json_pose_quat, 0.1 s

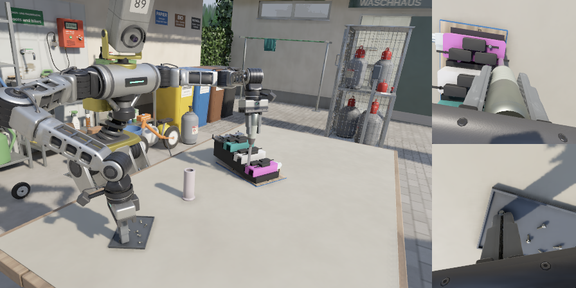R 437 -383 19, 2 5 -100, -88 47 0, 2. L 542 189 215, 15 -8 -99, -47 -88 1, 34. Base. Camera 963 -850 526, -46 83 -32, 86 51 7
{"right": {"position": [0.437, -0.383, 0.019], "rotation": [0.024, -0.516, 0.856, 0.016], "gripper": 0.002}, "left": {"position": [0.542, 0.189, 0.215], "rotation": [0.023, 0.966, -0.243, 0.081], "gripper": 0.034}, "base": [0.000, 0.000, 0.000]}

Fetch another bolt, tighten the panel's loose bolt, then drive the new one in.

{"right": {"position": [0.439, -0.372, 0.037], "rotation": [0.031, -0.552, 0.833, 0.025], "gripper": 0.000}, "left": {"position": [0.542, 0.189, 0.223], "rotation": [0.024, 0.966, -0.243, 0.085], "gripper": 0.024}}
